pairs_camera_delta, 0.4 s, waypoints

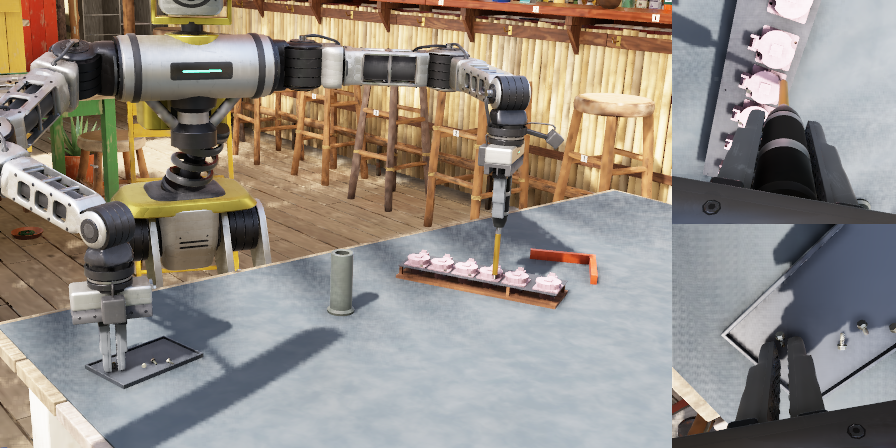R -326 202 1292, -2 96 29, 94 -7 33, 8. L 299 -28 1593, -2 96 29, -39 26 -88, 30. Base. Camera 589, 2 -96 -29

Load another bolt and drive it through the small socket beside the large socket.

R: position x=+0 y=+2 z=+1 rotation rx=+0.0 ry=+0.5 rz=+0.2 grip=+1 | L: position x=+0 y=+1 z=+1 rotation rx=-0.1 ry=+0.0 rz=-0.1 grip=-30 | base forward=+0 left=+0 turn_left=+0.0
